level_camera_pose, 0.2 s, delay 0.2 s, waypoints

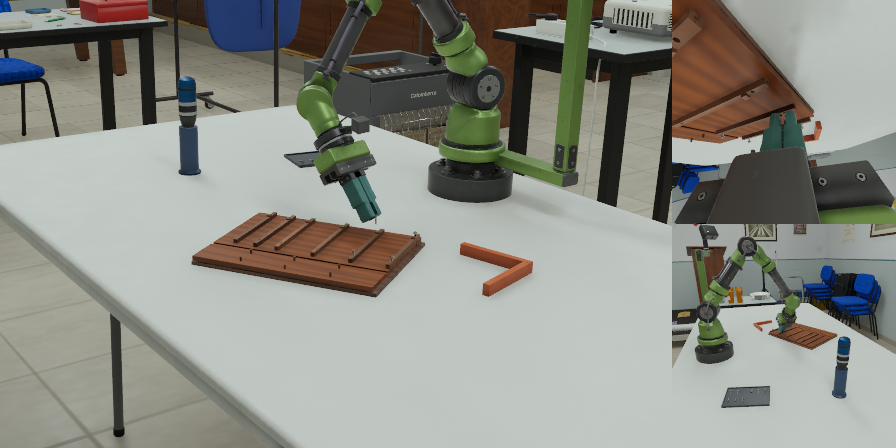R 66 547 1612, 45 80 -40, 67 0 74, 6. Camera 598, 1 33 94, 100 -2 0
R517637653545580460567500574006

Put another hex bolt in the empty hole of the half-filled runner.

R518639651544580459568500573000
